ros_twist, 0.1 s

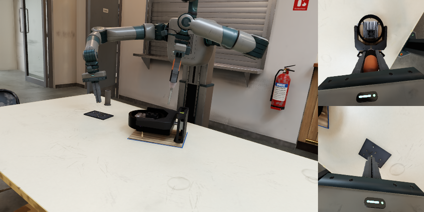R 638 -219 92, -12 16 -98, 52 -83 -20, 2. L 605 266 294, 0 -13 -99, -83 -55 7, 35. Base. Camera 1597 917 475, -78 -57 -26, -60 79 8

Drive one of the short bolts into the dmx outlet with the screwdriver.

right_twist: {linear: {x: 0.013, y: 0.014, z: 0.079}, angular: {x: 0.35, y: -0.38, z: 1.01}}
right_gripper: {position: 0.000}
left_twist: {linear: {x: 0.027, y: -0.238, z: -0.002}, angular: {x: -0.40, y: 0.00, z: 0.00}}
left_gripper: {position: 0.025}
cmd_vel: {linear: {x: 0.000, y: 0.000}, angular: {z: 0.00}}
